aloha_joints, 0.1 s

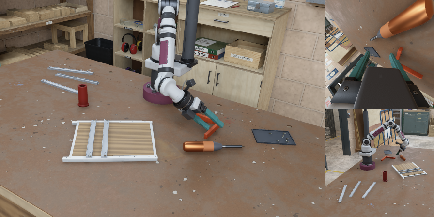R joints -32 50 97 38 72 -27, 238 363 84, -50 57 -65, -23 -82 -53, 60. Camera 1260 739 690, -77 -44 -46, -52 85 6
[-0.559, 0.868, 1.700, 0.666, 1.264, -0.469, 0.75]

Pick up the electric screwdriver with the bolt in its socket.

[-0.519, 0.928, 1.620, 0.661, 1.350, -0.263, 0.75]
